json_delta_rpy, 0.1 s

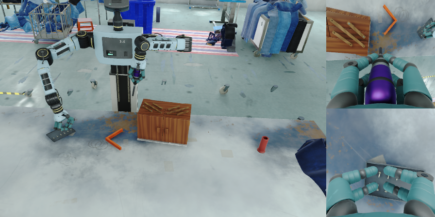R 507 -272 789, 8 26 -96, 83 -55 -8, 10, tips 19 -13 109, 19 13 109, -19 13 109, -19 -13 109. L 429 150 1123, -4 -17 -99, 2 -99 17, 9, tips 18 13 130, 19 -13 130, -19 -7 129, -19 6 130. Base. Camera 1777 289 1832, -83 2 -56, -1 100 5

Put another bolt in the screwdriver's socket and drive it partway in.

{"right": {"position": {"x": 5.7, "y": -14.3, "z": -1.7}, "rotation": {"roll": -2.9, "pitch": 0.6, "yaw": -1.6}}, "left": {"position": {"x": -1.0, "y": 11.9, "z": -3.1}, "rotation": {"roll": 2.2, "pitch": -0.5, "yaw": -0.3}, "grip": 0.00}}
